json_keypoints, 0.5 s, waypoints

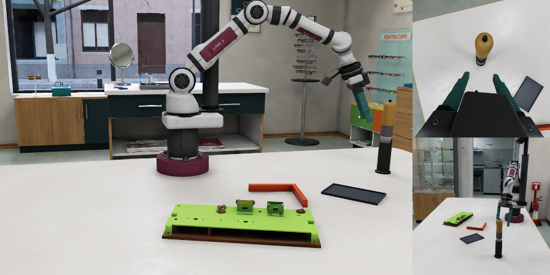R 141 565 181, 13 36 -92, 94 -35 -1, 56. Camera 1318 -231 385, -95 22 -20, 23 97 1
{"arm": {"points": [125.3, 521.3, 291.9, 104.9, 578.0, 181.4, 176.5, 551.3, 180.9]}}

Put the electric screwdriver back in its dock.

{"arm": {"points": [122.7, 517.2, 294.5, 102.1, 573.2, 183.6, 173.7, 546.5, 183.2]}}
